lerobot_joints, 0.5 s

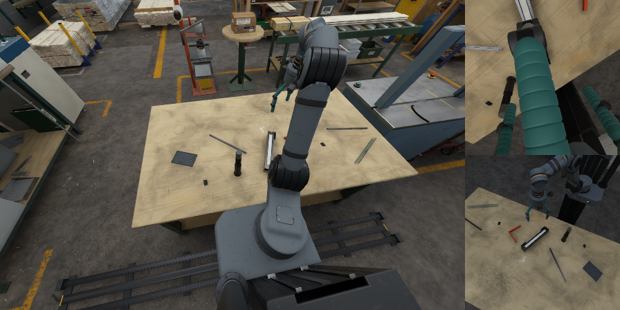R joints 22 1 23 77 -29 96 -57, 556 -207 373, 0 1 -100, 7 -100 -1, 126. Torso joints 805. Base. Camera 10 156 867, 55 -10 -83, -18 -98 0
{"j1.pos": 22.2, "j2.pos": 0.9, "j3.pos": 23.0, "j4.pos": 76.6, "j5.pos": -29.2, "j6.pos": 96.3, "j7.pos": -56.6, "grip.pos": 99, "t1.pos": 805.0, "forward.pos": 0.0, "left.pos": 0.0, "turn_left.pos": 0.0}

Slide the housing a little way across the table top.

{"j1.pos": 24.4, "j2.pos": -2.9, "j3.pos": 26.3, "j4.pos": 88.0, "j5.pos": -22.1, "j6.pos": 77.7, "j7.pos": -74.2, "grip.pos": 88, "t1.pos": 805.0, "forward.pos": 0.0, "left.pos": 0.0, "turn_left.pos": 0.0}
